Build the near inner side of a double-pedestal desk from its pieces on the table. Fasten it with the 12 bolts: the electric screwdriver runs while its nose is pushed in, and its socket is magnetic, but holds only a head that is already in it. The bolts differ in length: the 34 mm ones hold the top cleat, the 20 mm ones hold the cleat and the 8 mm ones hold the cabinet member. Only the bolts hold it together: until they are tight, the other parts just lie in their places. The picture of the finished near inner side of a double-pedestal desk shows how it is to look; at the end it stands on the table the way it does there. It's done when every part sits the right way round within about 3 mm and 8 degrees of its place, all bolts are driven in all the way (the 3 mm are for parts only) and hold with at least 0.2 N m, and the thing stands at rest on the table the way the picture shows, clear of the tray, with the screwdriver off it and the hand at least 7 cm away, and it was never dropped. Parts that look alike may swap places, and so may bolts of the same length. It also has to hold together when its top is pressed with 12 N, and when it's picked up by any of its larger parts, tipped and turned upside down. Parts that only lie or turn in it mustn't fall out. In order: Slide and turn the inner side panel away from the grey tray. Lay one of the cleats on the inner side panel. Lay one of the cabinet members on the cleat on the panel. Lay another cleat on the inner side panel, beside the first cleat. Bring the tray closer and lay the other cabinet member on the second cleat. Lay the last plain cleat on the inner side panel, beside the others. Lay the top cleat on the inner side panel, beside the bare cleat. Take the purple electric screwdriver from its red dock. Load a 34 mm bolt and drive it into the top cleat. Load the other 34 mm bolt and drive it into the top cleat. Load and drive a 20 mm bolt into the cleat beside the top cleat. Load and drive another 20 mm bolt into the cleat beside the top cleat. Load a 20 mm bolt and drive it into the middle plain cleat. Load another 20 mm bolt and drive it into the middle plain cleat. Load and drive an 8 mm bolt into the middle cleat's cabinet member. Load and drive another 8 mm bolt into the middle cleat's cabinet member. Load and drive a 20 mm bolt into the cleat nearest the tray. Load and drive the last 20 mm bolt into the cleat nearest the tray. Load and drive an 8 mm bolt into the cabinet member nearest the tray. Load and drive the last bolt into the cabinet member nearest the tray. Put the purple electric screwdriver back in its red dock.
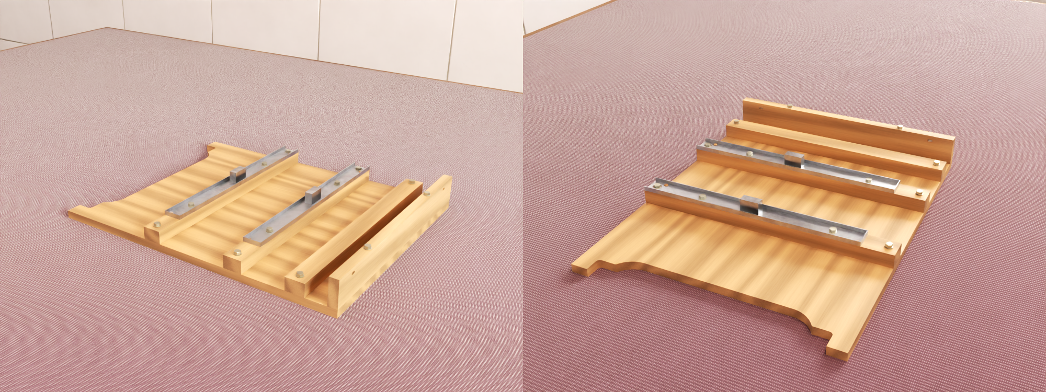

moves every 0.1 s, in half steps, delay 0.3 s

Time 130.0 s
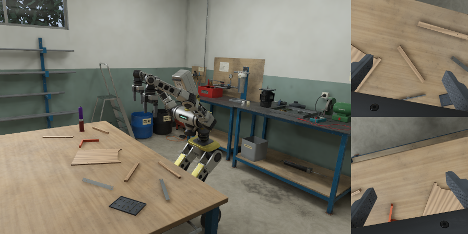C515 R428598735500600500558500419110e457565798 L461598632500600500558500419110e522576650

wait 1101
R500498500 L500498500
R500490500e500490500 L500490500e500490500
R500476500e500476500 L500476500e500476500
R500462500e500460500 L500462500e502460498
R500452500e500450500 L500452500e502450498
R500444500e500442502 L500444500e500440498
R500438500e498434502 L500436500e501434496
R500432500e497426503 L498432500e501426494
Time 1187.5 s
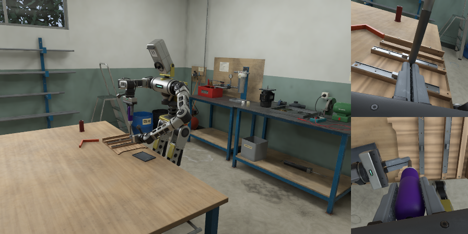C515 R418615697498600500429499570033e394567764 L418656697431518570572500570001e515605659

hold
R500500500
R502494500
R502492500
L500496500502500500500
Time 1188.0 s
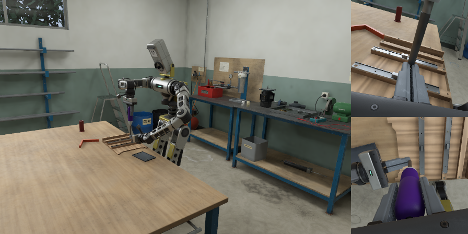C515 R418615697498600500429499570033e394567764 L418656697431518570572500570002e515605659

R502498500
hold
hold
hold
hold
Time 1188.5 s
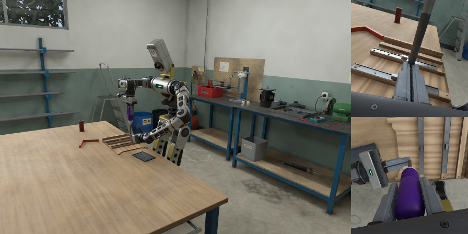C515 R418614697498600500429499570033e394566764 L418655697431517571572500570001e515605659

hold
hold
hold
hold
L500500500
hold
hold
hold
hold
hold
R500498500
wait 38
L500502500500500500514
L500502500500500500505
L500500500500500500505
hold
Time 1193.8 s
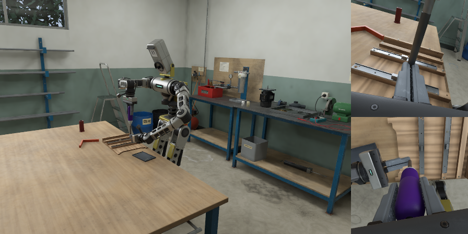C515 R418614697498600500429499570033e394566764 L418655697431517571572500570004e515605659

hold
hold
L502500500500500500504
L502500498
L505500495
L510498490
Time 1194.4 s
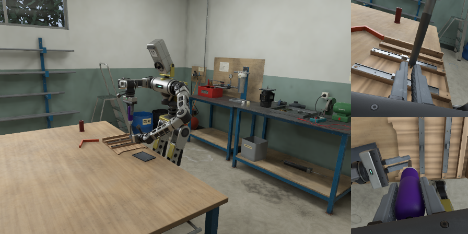C515 R418614697499600500429499570033e394567764 L418655697431517571572500570012e515605659

R500498502 L513498489
R498500508 L511498488
R496502516 L508498492498500500500
R494506525 L500498500497502497500
R492512537 L489502512495502495503
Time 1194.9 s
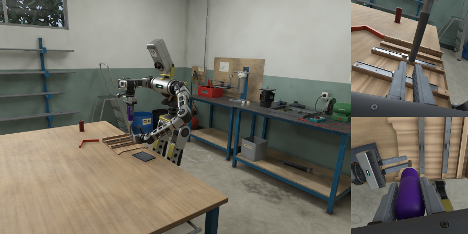C515 R418614697499600500429499570033e394567765 L420655695431517571572500570012e517604659

R486518552 L477508521492504492500
R482520562 L469510530488504491495
R479522565 L461510538486506489500
R481522567 L459512546485506486500
R483522568 L455512547483506486500
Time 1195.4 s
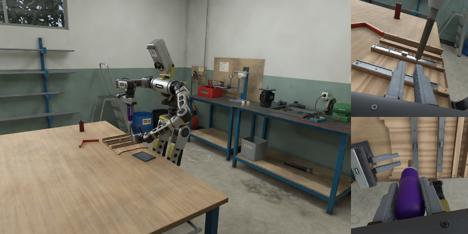C515 R416617707498600499429500570033e386569774 L418656697434524571573500568015e513603658

R486520564 L455510545483506486500e427472496
R487522559 L455510543483508486500
R486524552 L455512543483506486503
R489524541 L455514543483506486503
R494520527 L458512542485506486503
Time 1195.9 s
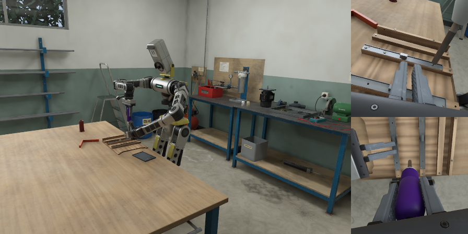C515 R411624724499600499429500570033e378573790 L406659710442542570577501564009e496597658

R496518516 L463512535486506489503
R498514508 L469514528488504491503
R499508504 L479516522491502494494
L486518515493502494500
R500500500 L492518506
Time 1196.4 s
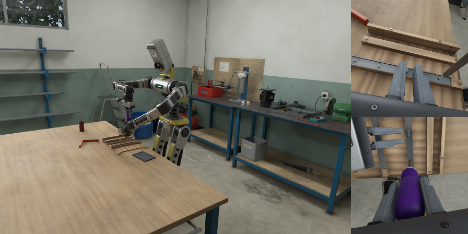C515 R409630732499600500429499570033e376577797 L395662720452557566581500559012e477591663

L496516501
L500516500
L502512500
L500508500
L500506498
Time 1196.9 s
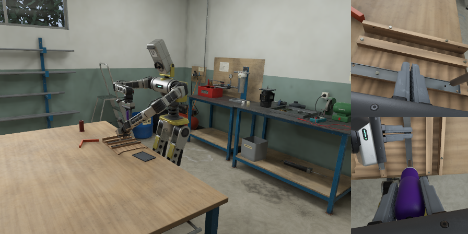C515 R409631733499600500429499570033e376577797 L392667723455562564582500558003e472592666

hold
hold
hold
hold
hold
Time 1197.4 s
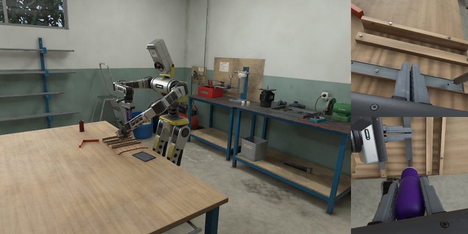C515 R409631733499600500429499570033e376577797 L392669723454562564582500558003e473593666

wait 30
R498504498
R498508498
R500508500
R500506500
R500504500
R500502500
R500502500
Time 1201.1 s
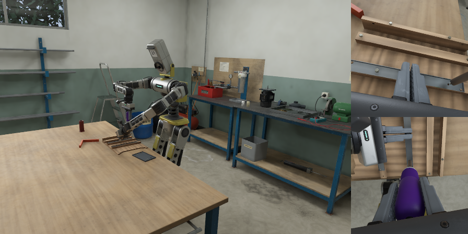C515 R409633732499600500429499570033e377578797 L392669723454562564582500558003e472593666

R500502500
R500502500
R500502500
R500502500
R500502500
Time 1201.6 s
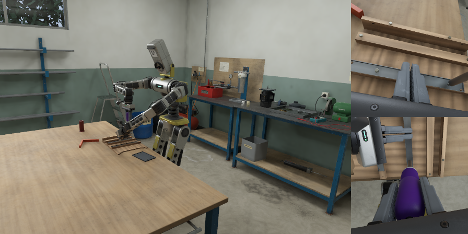C515 R408634732499600500429499570033e377579797 L392669723454562564582500558003e472593666

R500502500
R500502500
R500502500
R500504500
R500498500
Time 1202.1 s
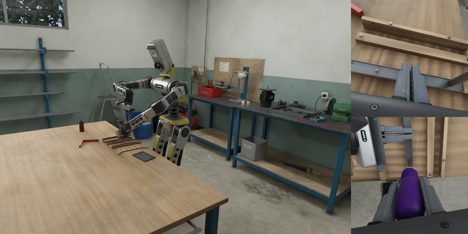C515 R408635732499600500429499570033e377579797 L392669723454562564582500558003e472593666

hold
hold
hold
hold
hold
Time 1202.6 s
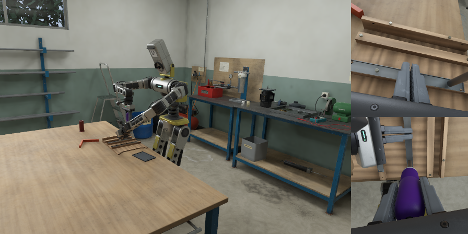C515 R408635732499600500429499570033e377579797 L392669723454562564582500558003e473593666

hold
hold
hold
R500500500
R500504500
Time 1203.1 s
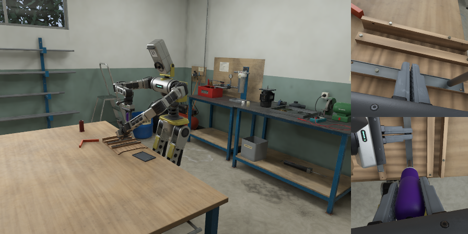C515 R408635732499600500429499570033e377579797 L392669723454562564582500558003e472593666

R500508500
R500512500
hold
R500510500
R500510500
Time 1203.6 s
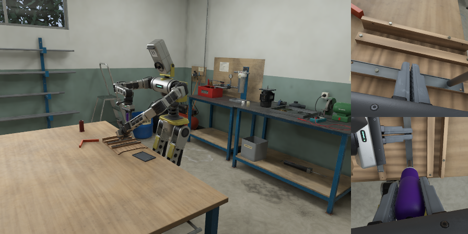C515 R408636732499600500429499570033e377579797 L392669723454562564582500558003e473593666

R500512500
hold
hold
R500512500
hold
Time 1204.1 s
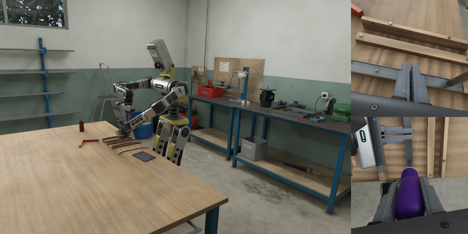C515 R408636732499600500429499570033e377580797 L392669723454562564582500558003e473593666

R500512500
hold
R500514502
hold
hold
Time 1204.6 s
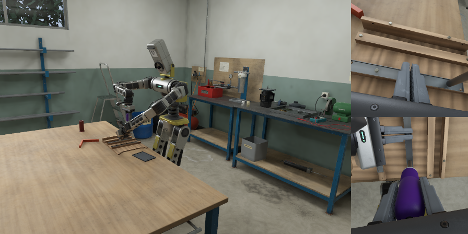C515 R408636732499600500429499570033e377580797 L392669723454562564582500558003e473593666

R500512500
hold
R500512500
hold
hold
